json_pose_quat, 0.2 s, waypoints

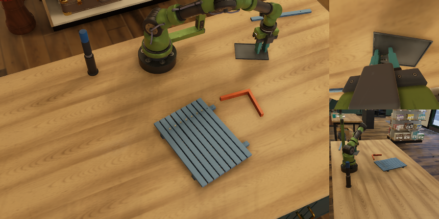R 135 449 15, 0 0 -100, -11 -99 0, 26. Camera 1026 -385 1171, -53 22 -82, 38 92 -1
{"arm": {"position": [0.135, 0.449, 0.015], "rotation": [0.000, -0.998, 0.056, 0.002], "gripper": 0.026}}

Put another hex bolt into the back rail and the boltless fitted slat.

{"arm": {"gripper": 0.019}}
